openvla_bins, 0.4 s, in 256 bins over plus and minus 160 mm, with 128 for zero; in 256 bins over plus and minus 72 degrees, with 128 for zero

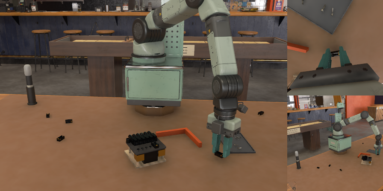R 257 184 928, 0 95 31, 69 22 -69, 28. Camera 502, 0 -95 -32

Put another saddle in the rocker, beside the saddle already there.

89 100 119 128 136 131 49
